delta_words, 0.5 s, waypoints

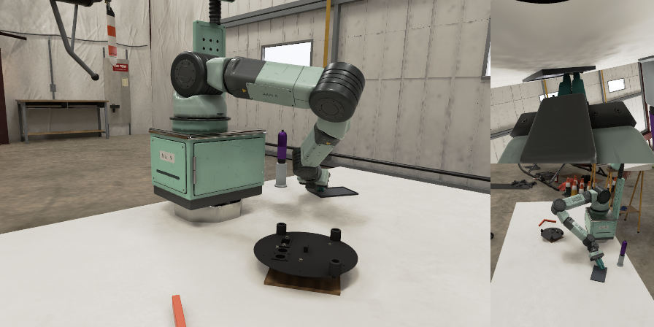R 267 310 1210, 39 53 75, -89 0 46, 7. Camera 1091, 0 19 98, 100 -2 0

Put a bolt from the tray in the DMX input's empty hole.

R right 4 up 9 near 8 tipnear 1 cw 1 close 7
